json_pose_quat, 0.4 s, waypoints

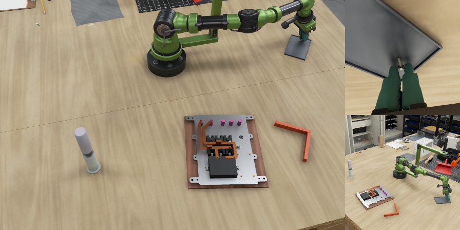R 8 654 24, -5 34 -94, -99 -15 0, 9. Camera 1047 -240 1033, -59 15 -79, 24 97 0
{"arm": {"position": [0.008, 0.654, 0.024], "rotation": [0.113, -0.748, 0.641, 0.130], "gripper": 0.009}}

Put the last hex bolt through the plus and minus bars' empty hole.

{"arm": {"position": [0.022, 0.637, 0.033], "rotation": [0.137, -0.606, 0.777, 0.104], "gripper": 0.008}}
